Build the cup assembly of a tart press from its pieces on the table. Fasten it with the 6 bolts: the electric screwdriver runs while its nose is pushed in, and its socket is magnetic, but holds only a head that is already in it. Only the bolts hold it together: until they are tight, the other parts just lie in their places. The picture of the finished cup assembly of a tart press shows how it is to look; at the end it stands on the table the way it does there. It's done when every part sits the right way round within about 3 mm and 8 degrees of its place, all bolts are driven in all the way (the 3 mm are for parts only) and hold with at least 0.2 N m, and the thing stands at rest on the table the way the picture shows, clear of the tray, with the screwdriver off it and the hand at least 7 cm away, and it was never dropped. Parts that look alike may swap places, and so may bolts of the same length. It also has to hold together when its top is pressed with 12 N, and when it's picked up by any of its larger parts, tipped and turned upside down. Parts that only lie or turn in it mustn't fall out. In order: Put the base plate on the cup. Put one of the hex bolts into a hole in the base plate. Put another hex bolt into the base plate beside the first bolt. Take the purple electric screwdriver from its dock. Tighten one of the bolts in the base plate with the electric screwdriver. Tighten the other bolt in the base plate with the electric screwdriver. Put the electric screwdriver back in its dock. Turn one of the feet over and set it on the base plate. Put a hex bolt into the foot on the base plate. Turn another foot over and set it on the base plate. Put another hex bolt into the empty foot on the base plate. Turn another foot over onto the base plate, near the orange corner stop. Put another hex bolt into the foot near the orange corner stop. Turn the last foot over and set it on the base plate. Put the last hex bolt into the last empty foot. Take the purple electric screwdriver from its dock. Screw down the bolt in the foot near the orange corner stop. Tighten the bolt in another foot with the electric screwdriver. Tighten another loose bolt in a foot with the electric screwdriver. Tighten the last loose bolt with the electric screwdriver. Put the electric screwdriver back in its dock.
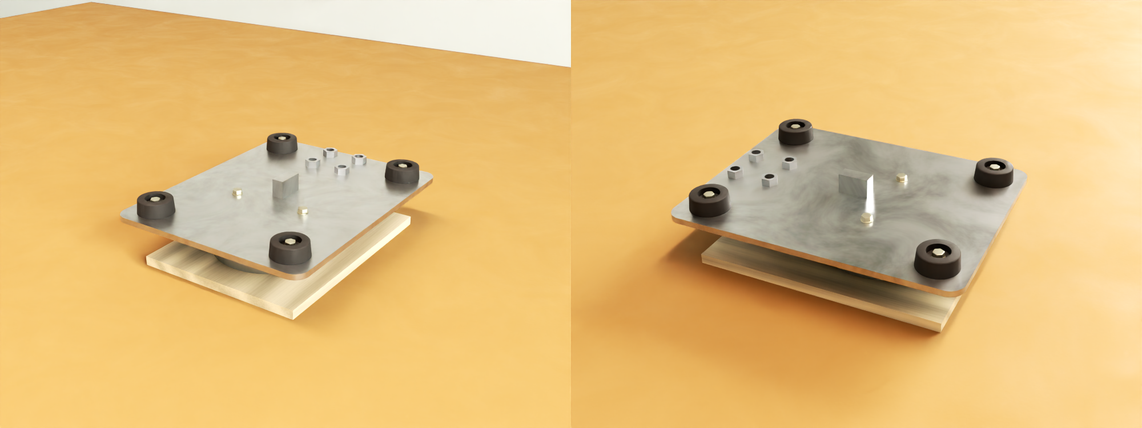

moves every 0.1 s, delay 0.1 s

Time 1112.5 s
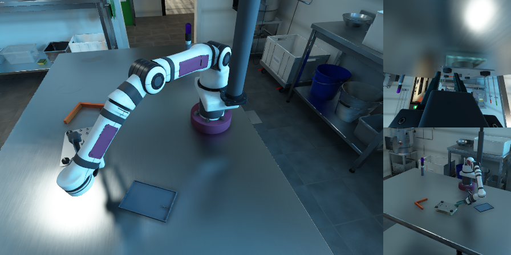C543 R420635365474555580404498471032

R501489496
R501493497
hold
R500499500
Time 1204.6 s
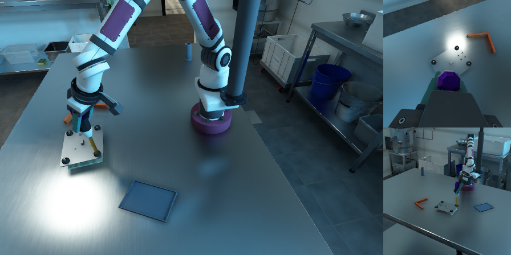C543 R417608365453586517536501593033

hold
R500500500
R500500500
hold
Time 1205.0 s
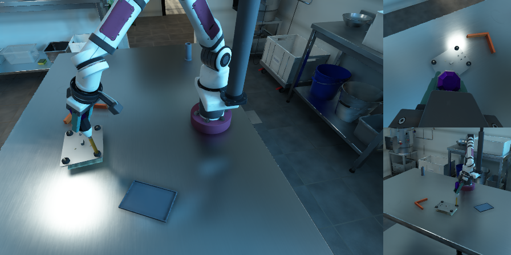C543 R417607365453587517537501593033

hold
hold
R500501500
R500502500
R500503500
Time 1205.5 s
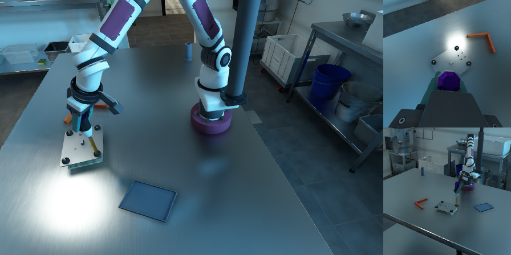C543 R417607365453587517537501593033

hold
hold
R500502500
R500503501
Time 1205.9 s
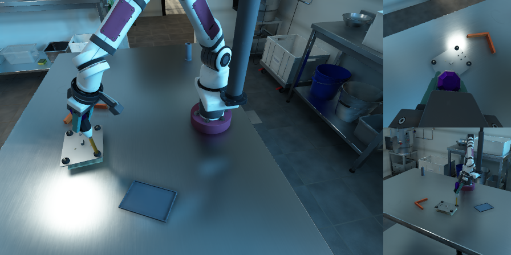C543 R417608365453587517536501593033

hold
hold
R500502500500500500500
R500503500
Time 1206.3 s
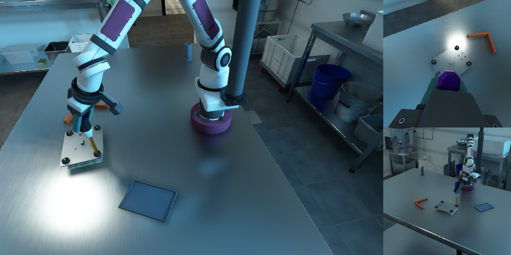C543 R417608365453587517536502593033

hold
hold
hold
R500503501
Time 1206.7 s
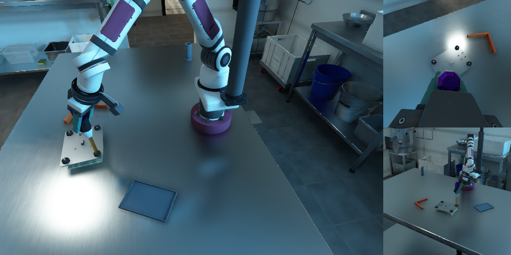C543 R417608365453587517536501593033

hold
hold
R500503500
hold
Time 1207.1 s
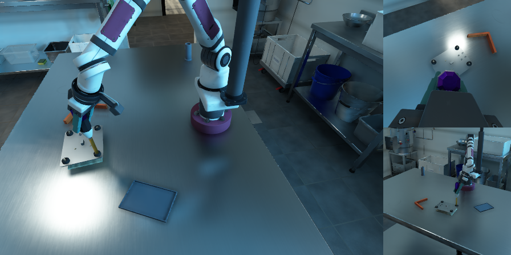C543 R417608365453587517536502593033

hold
R500503501
hold
hold
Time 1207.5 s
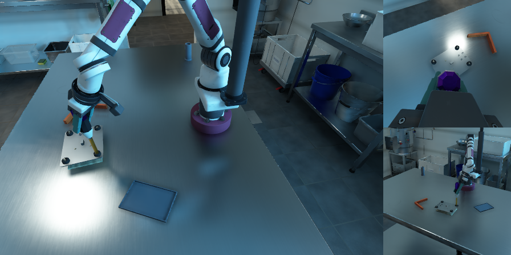C543 R417608365453587517536502593033

R500503500
hold
hold
hold
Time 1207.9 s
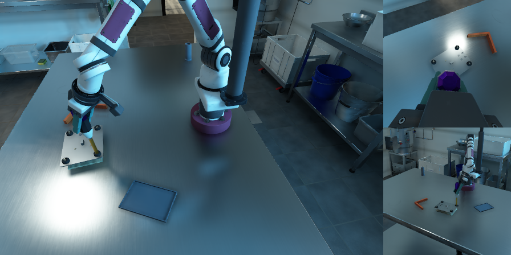C543 R417609365453587517536501593033

hold
hold
hold
R500503501
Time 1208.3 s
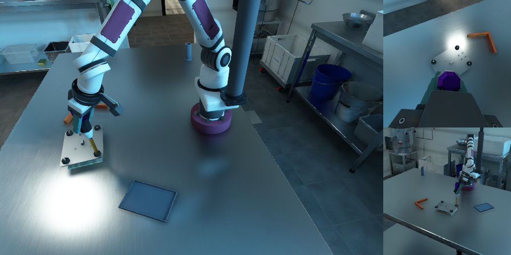C543 R417609365453587517536501593033

R500504501
hold
hold
hold
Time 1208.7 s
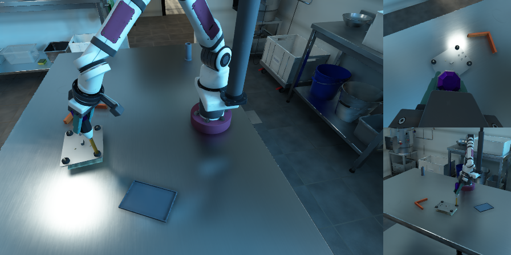C543 R417609365453587517536502593033

hold
R500504500
hold
hold
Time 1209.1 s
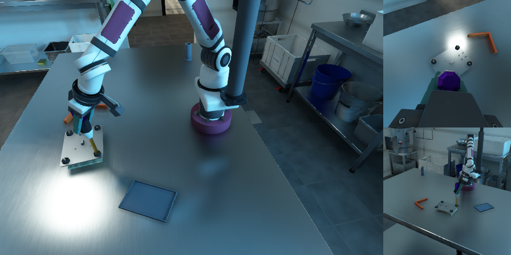C543 R417609365453587516535501594033

hold
hold
hold
hold
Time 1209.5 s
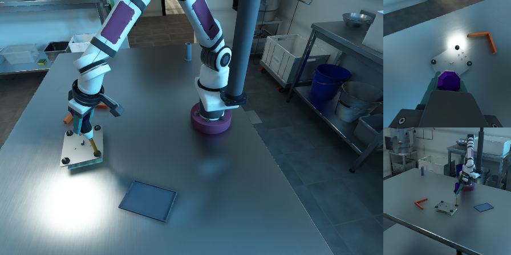C543 R417609365453586517536501593033

R500504501
hold
hold
hold
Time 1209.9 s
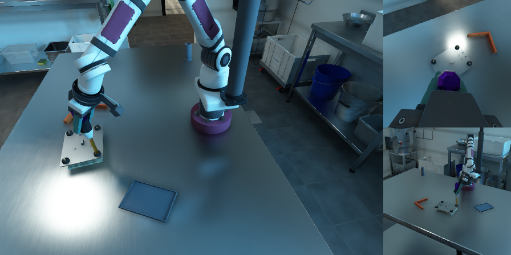C543 R417609365453587517536502593033

hold
hold
hold
hold
hold
